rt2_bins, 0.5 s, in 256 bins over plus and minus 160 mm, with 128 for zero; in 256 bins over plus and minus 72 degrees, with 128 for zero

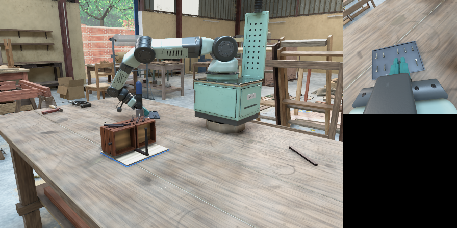R 145 -439 22, -61 46 -65, 60 80 0, 6. Camera 1030 668 389, -68 -69 -26, -71 70 -1

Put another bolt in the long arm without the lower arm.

0 157 122 173 125 120 132 240
